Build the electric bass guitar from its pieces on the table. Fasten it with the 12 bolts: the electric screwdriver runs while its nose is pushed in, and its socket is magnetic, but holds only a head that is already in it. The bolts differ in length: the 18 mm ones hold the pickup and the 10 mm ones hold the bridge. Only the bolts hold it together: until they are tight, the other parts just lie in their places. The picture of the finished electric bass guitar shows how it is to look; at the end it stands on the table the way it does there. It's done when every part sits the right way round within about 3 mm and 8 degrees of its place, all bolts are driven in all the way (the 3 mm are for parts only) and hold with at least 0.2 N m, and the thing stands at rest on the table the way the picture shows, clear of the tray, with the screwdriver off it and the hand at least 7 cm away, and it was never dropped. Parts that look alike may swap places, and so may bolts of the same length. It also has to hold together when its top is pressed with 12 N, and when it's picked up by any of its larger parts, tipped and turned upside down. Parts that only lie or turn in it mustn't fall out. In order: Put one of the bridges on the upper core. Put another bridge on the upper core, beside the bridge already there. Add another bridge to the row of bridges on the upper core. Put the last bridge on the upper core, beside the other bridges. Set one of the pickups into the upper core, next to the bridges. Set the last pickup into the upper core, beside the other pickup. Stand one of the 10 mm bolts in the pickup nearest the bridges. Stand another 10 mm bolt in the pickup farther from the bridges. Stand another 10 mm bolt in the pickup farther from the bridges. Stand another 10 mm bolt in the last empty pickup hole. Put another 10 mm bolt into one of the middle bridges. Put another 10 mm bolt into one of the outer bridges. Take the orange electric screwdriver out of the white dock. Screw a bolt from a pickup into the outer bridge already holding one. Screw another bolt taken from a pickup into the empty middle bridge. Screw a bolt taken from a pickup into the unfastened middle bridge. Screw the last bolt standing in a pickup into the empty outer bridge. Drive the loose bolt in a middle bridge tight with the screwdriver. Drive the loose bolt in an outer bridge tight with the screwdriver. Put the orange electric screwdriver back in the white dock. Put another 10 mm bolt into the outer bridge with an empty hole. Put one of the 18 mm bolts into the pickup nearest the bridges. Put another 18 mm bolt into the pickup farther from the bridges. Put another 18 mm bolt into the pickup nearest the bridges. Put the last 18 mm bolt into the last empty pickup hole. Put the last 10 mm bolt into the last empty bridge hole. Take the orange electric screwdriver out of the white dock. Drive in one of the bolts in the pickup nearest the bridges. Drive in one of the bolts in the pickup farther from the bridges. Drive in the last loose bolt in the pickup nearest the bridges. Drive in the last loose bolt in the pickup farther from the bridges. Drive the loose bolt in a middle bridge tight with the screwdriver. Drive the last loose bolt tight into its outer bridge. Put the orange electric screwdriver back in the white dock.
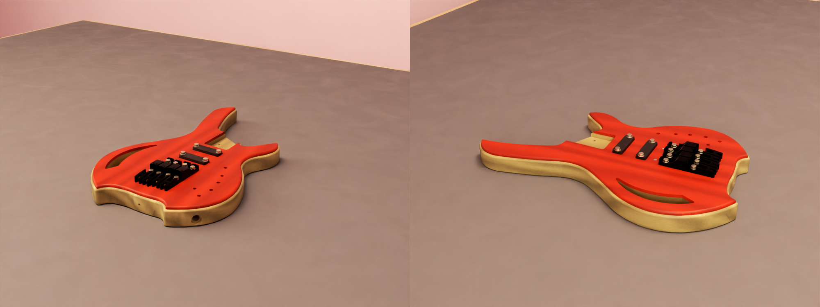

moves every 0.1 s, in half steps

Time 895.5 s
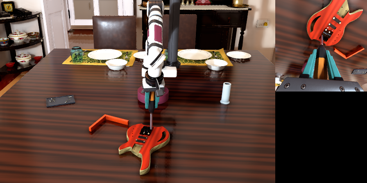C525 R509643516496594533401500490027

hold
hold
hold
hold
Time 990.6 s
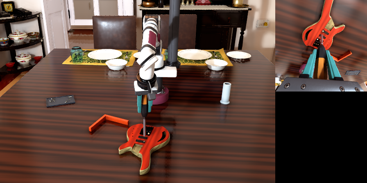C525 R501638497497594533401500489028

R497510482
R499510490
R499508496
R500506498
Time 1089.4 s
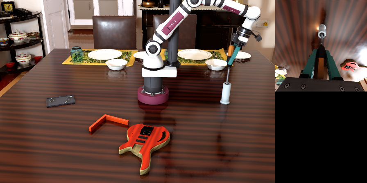C525 R608624591468595501495500400027

R504534501
R502524500
R500512500
hold
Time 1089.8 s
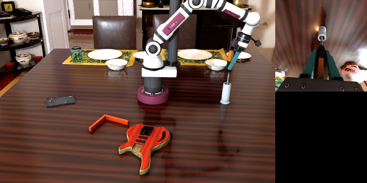C525 R608629591468595501495500400027

R500498500
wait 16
R500500500
R500506500
R500514500
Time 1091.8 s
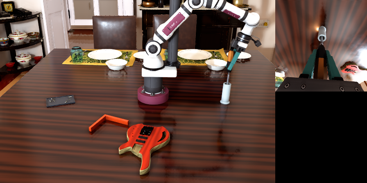C525 R608629591468595501495500400027

R502524500
R502534500
R502538500
R500538500
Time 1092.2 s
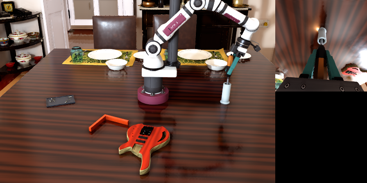C525 R609637591468595501495500400027

R500536500
R500532500
R500528500
R500524500
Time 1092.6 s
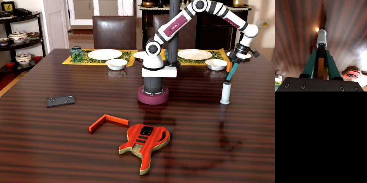C525 R608643591468595501495500400027

R500518500
R500514500
R500510500
R500508500
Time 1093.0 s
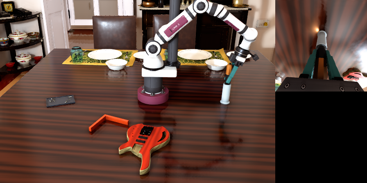C525 R608647591468595501495500400027

hold
hold
hold
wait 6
R502502500500500498518
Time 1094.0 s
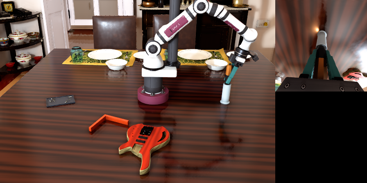C525 R608648591468595501495499400027

hold
hold
hold
R500494500
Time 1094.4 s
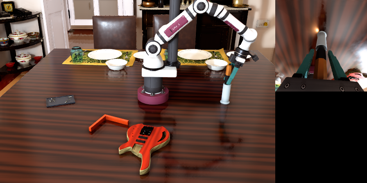C525 R608648591469595501495499400045

R500486500
R500472500
R500458500
R500444500
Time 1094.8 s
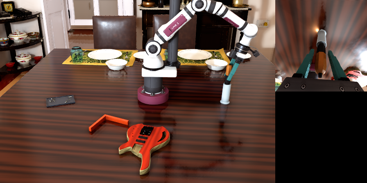C525 R608643591469595501495499400045

R500434500
R502430500
R500436500
R500446500
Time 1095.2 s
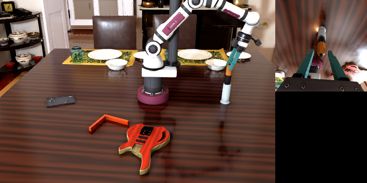C525 R609627591469595501495499400045

R500454500
R500464500
R498476500
R500486500
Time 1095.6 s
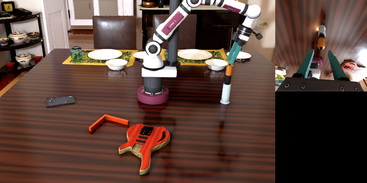C525 R609621591469595501495499400045

hold
hold
hold
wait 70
R498494498
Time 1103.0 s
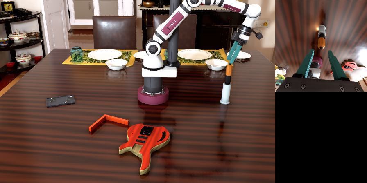C525 R609620591469595501495499400045

R495488497502500502500
R482482490506498501500
R467480478510494501464
R447486467514490500500
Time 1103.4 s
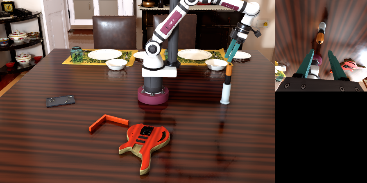C525 R604617588469595505498505400045

R430494460518488499500
R417510457520488499500
R411528460520488499500
R408542465520488497500
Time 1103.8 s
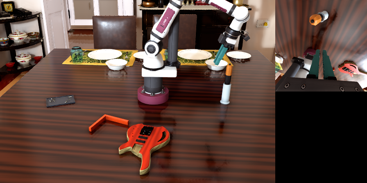C525 R587620580470594517507519402009

R408548467518490495500
R406546467515490492500
R404540467515490490500
R403534469515488490500
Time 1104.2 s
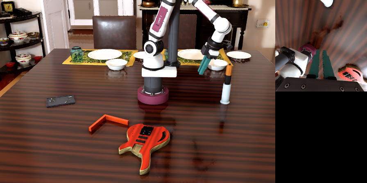C525 R567629573476593526515530406009

R403528473513488490500
R402524476508488489500
R400522476508488489500
R398524478507488491500
